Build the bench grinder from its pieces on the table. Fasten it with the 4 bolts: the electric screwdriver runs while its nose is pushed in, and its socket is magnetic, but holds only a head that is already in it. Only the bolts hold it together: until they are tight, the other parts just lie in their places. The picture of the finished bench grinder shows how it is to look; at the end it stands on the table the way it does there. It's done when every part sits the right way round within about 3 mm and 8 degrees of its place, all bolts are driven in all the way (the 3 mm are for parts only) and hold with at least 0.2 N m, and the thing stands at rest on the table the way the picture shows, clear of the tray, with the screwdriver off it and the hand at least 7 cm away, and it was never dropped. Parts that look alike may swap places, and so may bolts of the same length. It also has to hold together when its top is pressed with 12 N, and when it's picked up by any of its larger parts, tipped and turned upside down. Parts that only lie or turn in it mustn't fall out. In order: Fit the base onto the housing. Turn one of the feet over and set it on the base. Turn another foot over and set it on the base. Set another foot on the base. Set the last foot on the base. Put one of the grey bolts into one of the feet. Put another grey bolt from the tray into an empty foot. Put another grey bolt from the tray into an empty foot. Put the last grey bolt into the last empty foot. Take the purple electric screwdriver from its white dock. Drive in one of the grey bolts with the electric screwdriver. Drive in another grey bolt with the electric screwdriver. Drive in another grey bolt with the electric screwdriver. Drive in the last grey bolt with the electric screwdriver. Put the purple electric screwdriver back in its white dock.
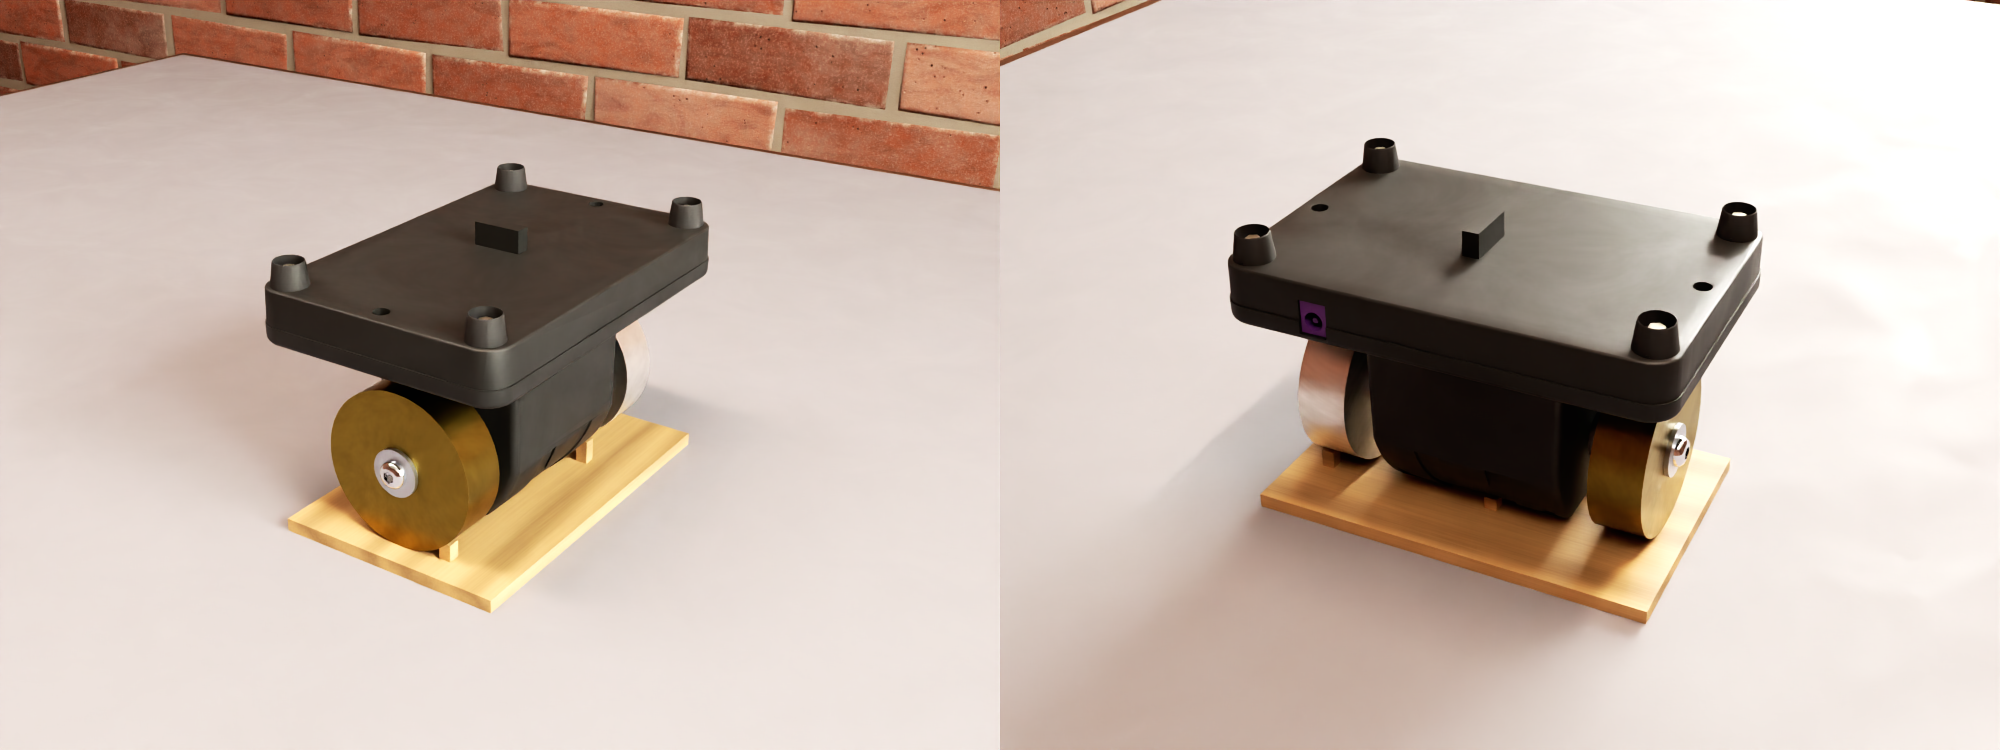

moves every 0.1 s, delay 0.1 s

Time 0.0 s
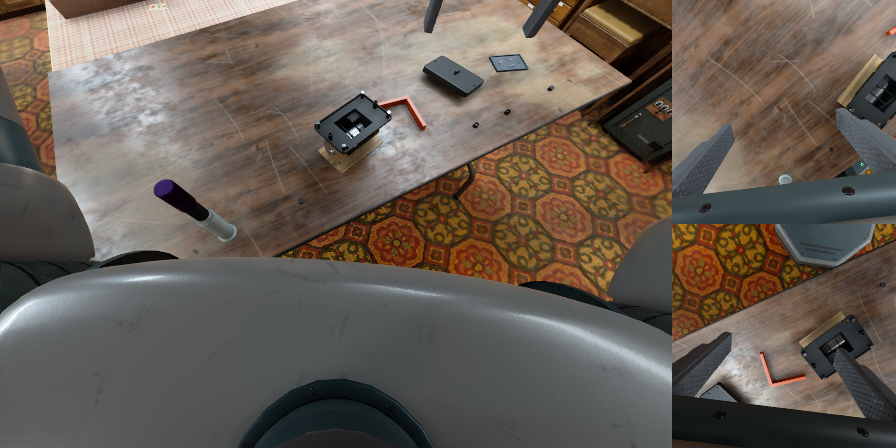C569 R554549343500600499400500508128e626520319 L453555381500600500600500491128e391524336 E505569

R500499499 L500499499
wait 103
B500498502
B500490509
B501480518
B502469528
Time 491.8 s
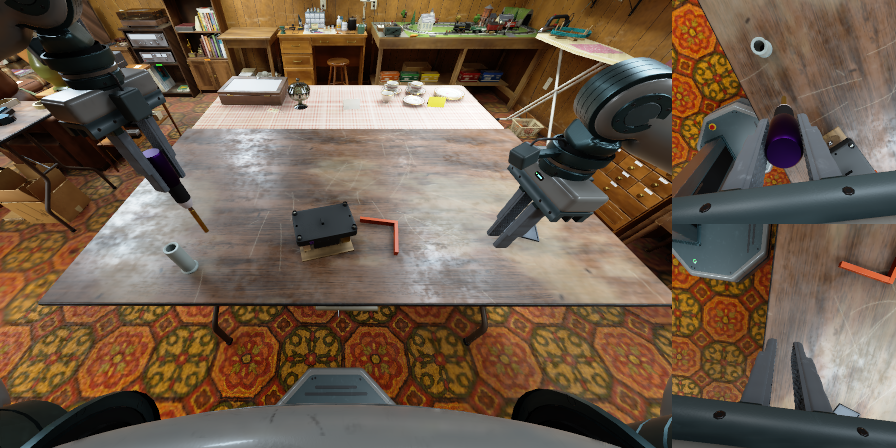C551 R582599316499600499501501600019e654560281 L414577335500600500526500596034e350535289 E500550

L442513494e477517460
L447515494
L456514495
L466513496
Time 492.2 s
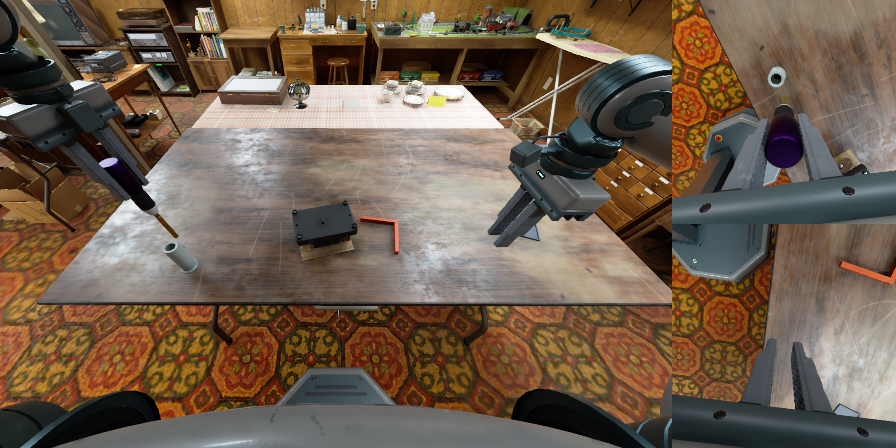C551 R582598316499600499500501600019e654559281 L393582333500600500526500596034e340542272 E500550

L478510497
L488506498
hold
hold
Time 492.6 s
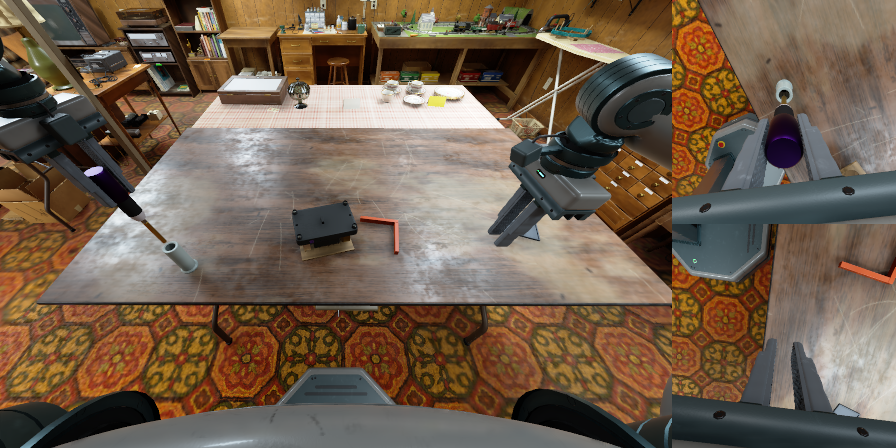C551 R582598316499600499501501600019e654559281 L387585332500600500526500596034e338544268 E500550

hold
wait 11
L500500499
L500502499
L501507499
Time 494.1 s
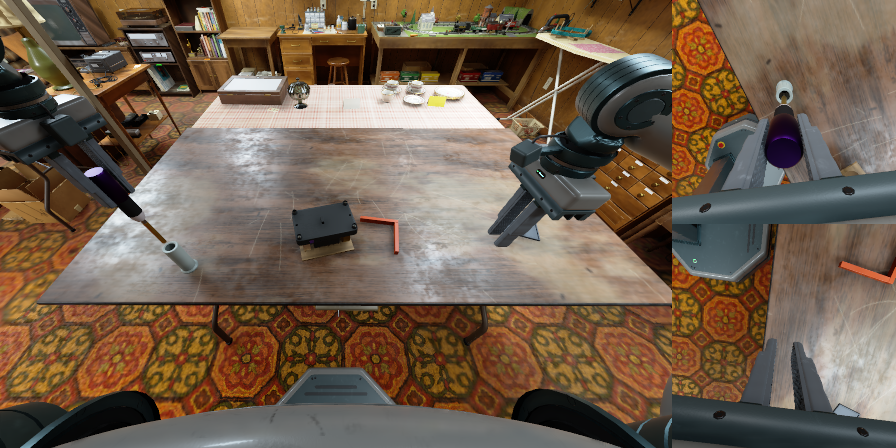C551 R582598316499600499500501600019e654559281 L387585333500600500526500596034e338545268 E500550

L501512499
L501518499
L501523499
L501529499
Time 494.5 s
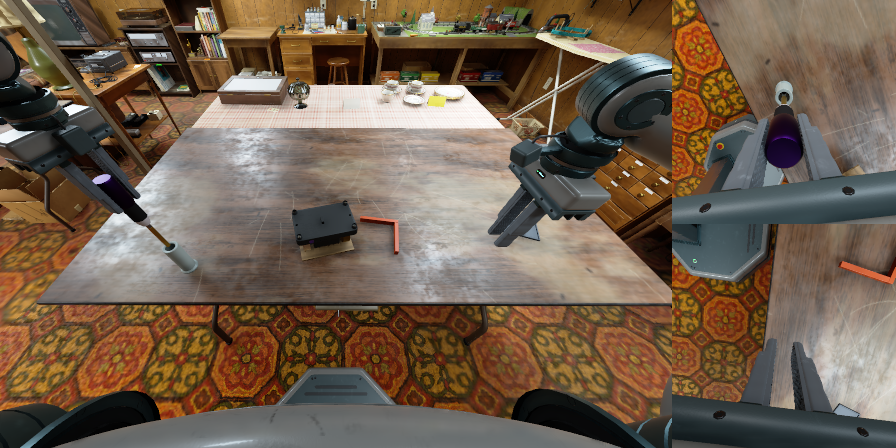C551 R582598316499600499500501600019e654559281 L387592333500600500526500596034e338547267 E500550

L500532499e498507496
L499533499
L499532499
L500530499
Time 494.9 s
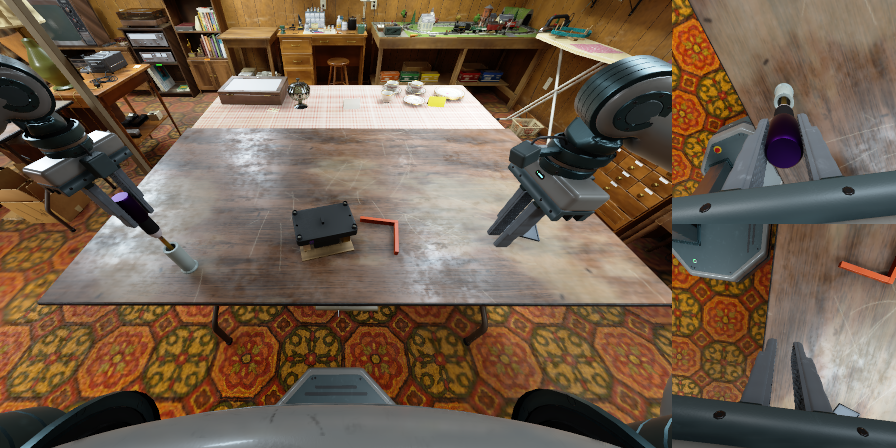C551 R582598316499600499501501600019e654559281 L387604333500600500526500596034e337550265 E500550

L501526499
L501520499
L501513498
L500507498
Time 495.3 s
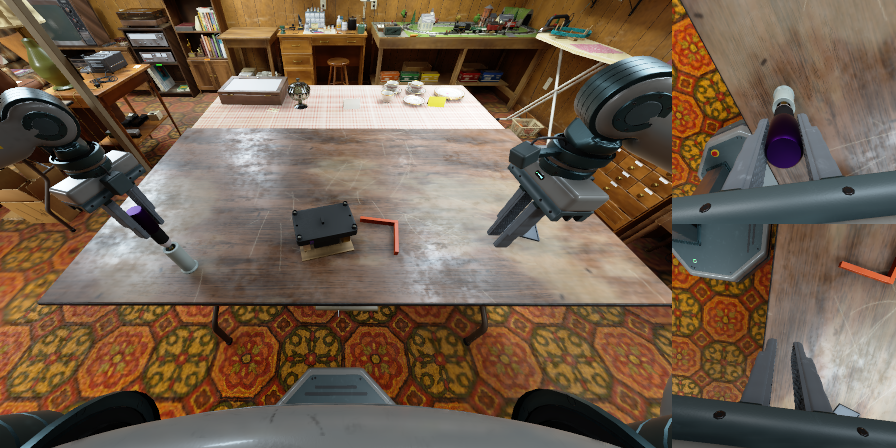C551 R582598316499600499500501600019e654560281 L387613333500600500526500596034e337553265 E500550

hold
hold
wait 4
L501499499
L501502499
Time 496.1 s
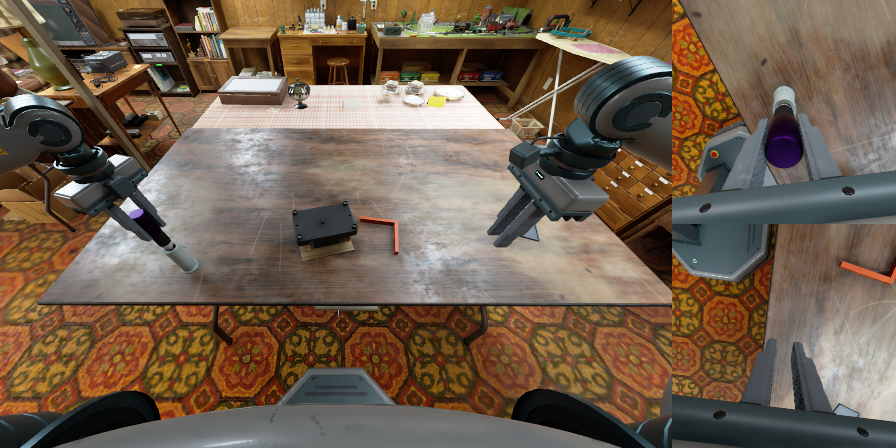C551 R582598316499600499501501600019e654560281 L387614333500600500526500596034e336553264 E500550

L501504499
L500504499
L500503499
L500503499
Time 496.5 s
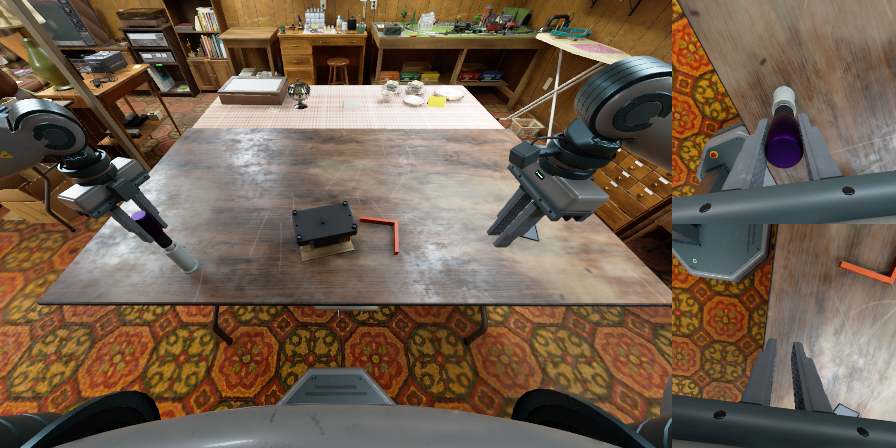C551 R582598316499600499500501600019e654560281 L387616333500600500526500596034e336553264 E500550

L500502499
L500502499
L500501499
hold
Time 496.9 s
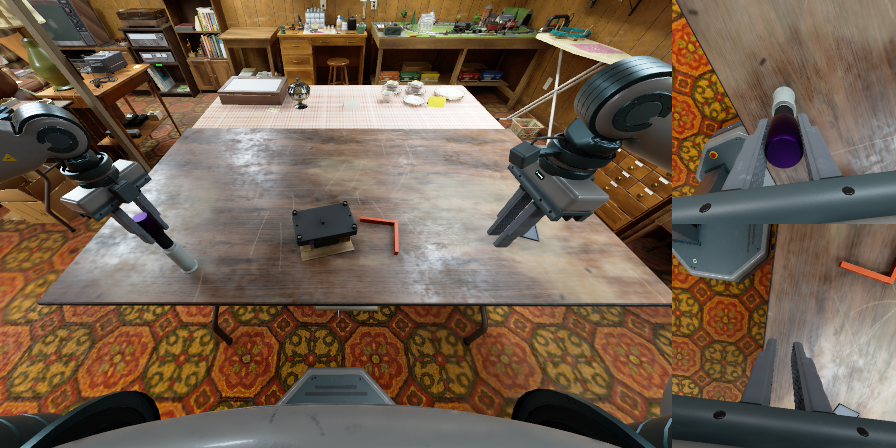C551 R582598316499600499500501600019e654560281 L387617333500600500526500596034e336554264 E500550

hold
hold
hold
L500500499
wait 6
Le501520504
L500500499500500500522
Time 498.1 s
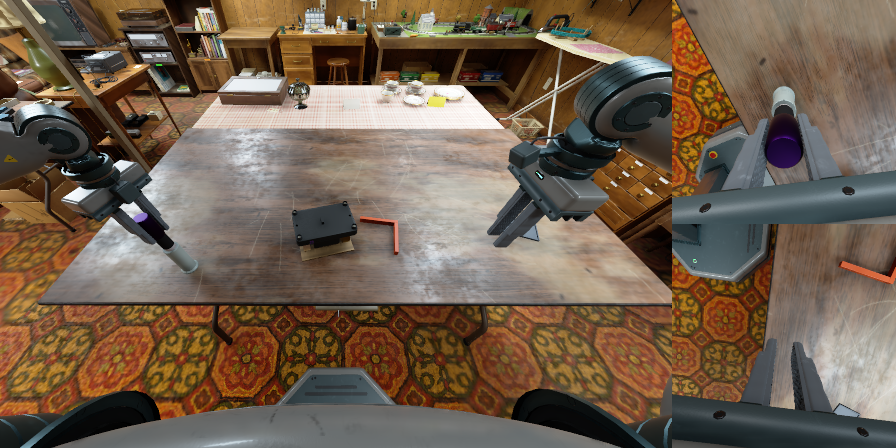C551 R582598316499600499500501600019e654560281 L387617333500600500526500596034e336555264 E500550

hold
hold
L500499499
L500494499
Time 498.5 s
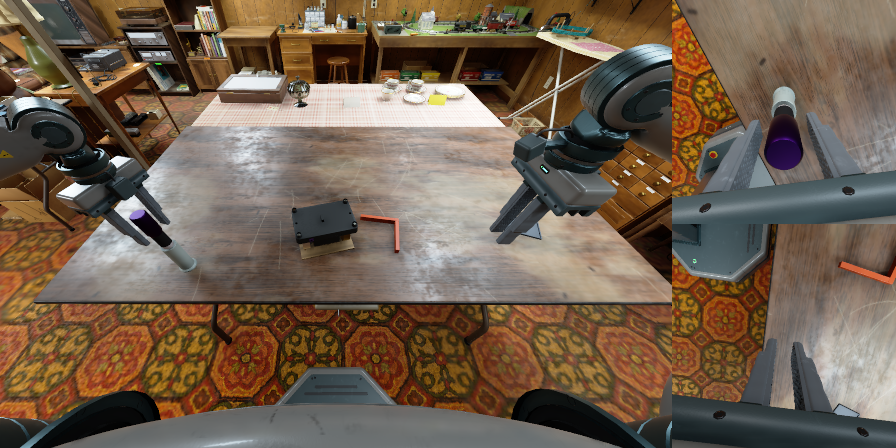C550 R582592319499600499500501600019e655554286 L388611335500600500526500597056e338552267 E500550

L501486499
L501473499
L500460499500500500505
L500451499500500500503
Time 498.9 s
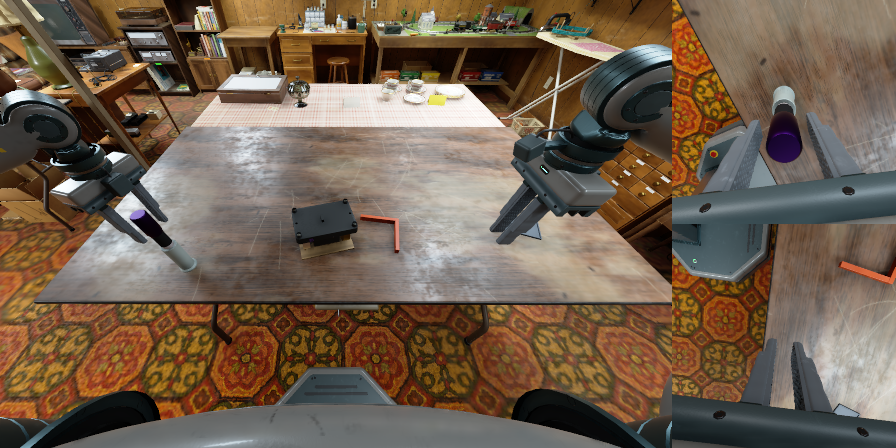C550 R582592319499600499500501600019e655554286 L388605335500600500526500597056e338550268 E500550

L500448499
L501452499
L501461499
L500473499
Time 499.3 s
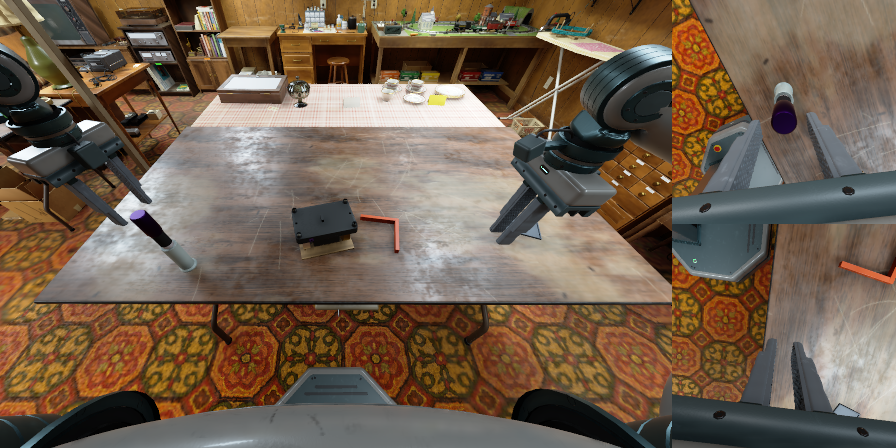C550 R583592319499600499500501600019e655554286 L388590335500600500526500597056e339547270 E500550

L500486499
hold
hold
hold
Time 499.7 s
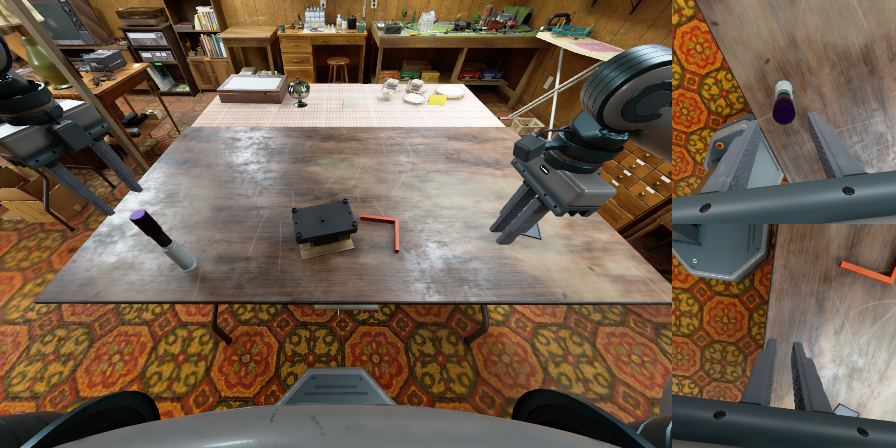C550 R582592319499600499500501600019e655554286 L388583335500600500526500597059e339546272 E500550

hold
hold
hold
hold
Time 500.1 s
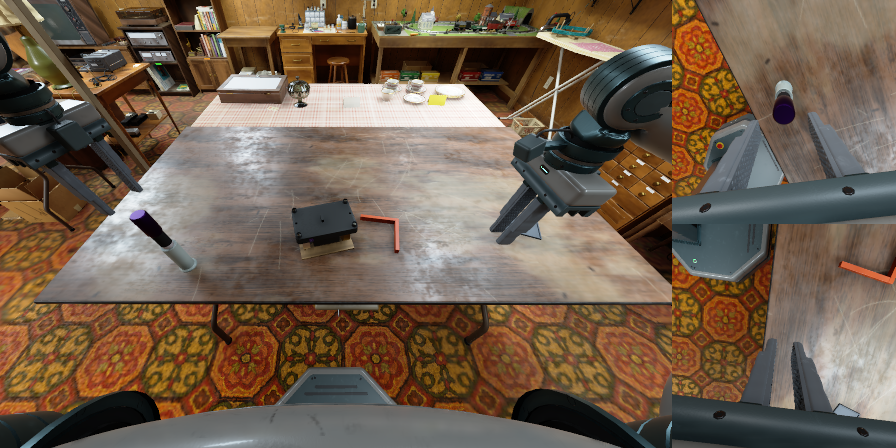C550 R582592319499600499500501600019e655554286 L388583335500600500526500597059e339546272 E500550

hold
hold
hold
hold
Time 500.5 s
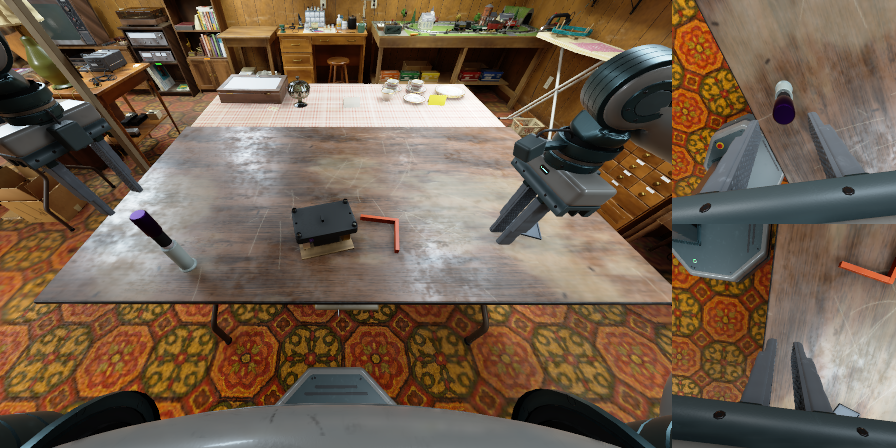C550 R582592319499600499500501600019e655554286 L388583335500600500526500597059e339546272 E500550

done
